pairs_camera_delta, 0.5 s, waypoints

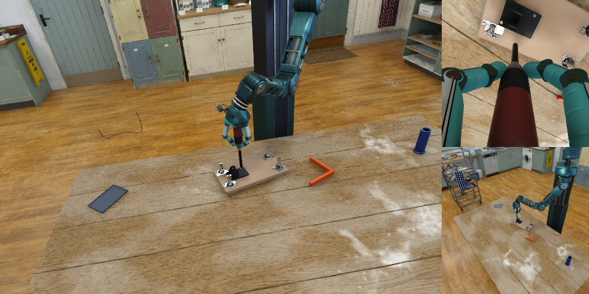R 71 -21 1173, 10 81 58, 96 -22 15, 24, tips 0 -21 152, 17 10 151, -18 10 152. Base. Camera 870, -11 -82 -56

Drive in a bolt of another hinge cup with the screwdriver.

position x=-65 y=+29 z=-17 rotation rx=-0.4 ry=-0.2 rz=+0.4 grip=-15 thumb thumb_x=+0 thumb_y=+21 thumb_z=-11 index index_x=-25 index_y=-17 index_z=-18 middle middle_x=+27 middle_y=-16 middle_z=-18 | base forward=+0 left=+0 turn_left=+0.0
